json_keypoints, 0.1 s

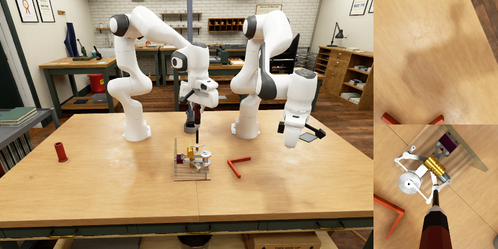R 387 14 311, -1 -1 -100, -71 -71 1, 29. L 572 371 230, 0 0 -100, 87 -49 0, 14. Camera 1300 -54 674, -90 2 -43, 2 100 -1
{"right": {"points": [388.3, 14.6, 431.4, 404.2, 30.7, 311.1, 369.9, -3.6, 311.7]}, "left": {"points": [572.3, 370.3, 349.8, 586.8, 362.6, 229.7, 557.5, 379.1, 229.8]}}

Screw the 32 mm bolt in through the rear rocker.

{"right": {"points": [388.1, 14.6, 428.4, 394.1, 20.6, 308.3, 380.0, 6.5, 308.5]}, "left": {"points": [572.3, 370.3, 349.9, 586.7, 362.6, 229.8, 557.4, 379.1, 229.9]}}
